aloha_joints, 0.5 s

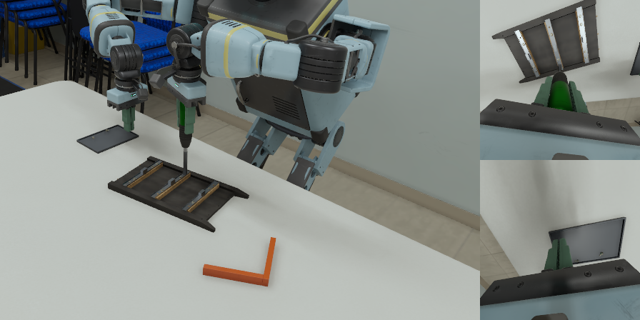R joints 132 56 -118 129 -97 71 160, 398 -250 795, 0 0 -100, 100 3 0, 2. L joints 133 19 -95 104 101 -87 64, 454 30 921, 0 0 -100, -33 -94 0, 31. Torso joints 347. Base. Camera 1242 784 1461, -70 -51 -50, -63 77 8
[2.319, 0.333, -1.652, 1.810, 1.759, -1.511, 1.123, 0.28, 2.310, 0.985, -2.062, 2.248, -1.697, 1.247, 2.798, 0.02, 0.347, 0.000, 0.000, 0.000]

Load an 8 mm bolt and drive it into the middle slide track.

[2.321, 0.338, -1.650, 1.817, 1.755, -1.506, 1.126, 0.00, 2.266, 0.971, -2.074, 2.229, -1.740, 1.221, 2.808, 0.15, 0.347, 0.000, 0.000, 0.000]
